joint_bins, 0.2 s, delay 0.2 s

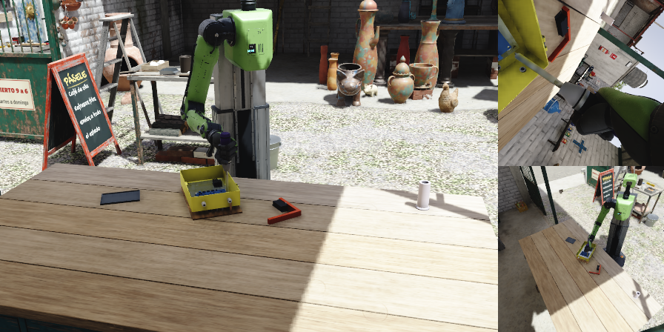R joints -4 19 98 -9 -72, 581 -311 974, 80 -60 -5, 60 80 -6, 0, tips 37 65 102, 20 34 73, 5 33 72, -9 30 66. Torso joints 793. Base. Camera 2179 -751 1590, -88 30 -37, 34 94 -3

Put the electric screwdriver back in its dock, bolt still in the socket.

128 128 128 128 128 0 128 128 128 128 128 128 128 128 128 128 128 128 128 128 128 128
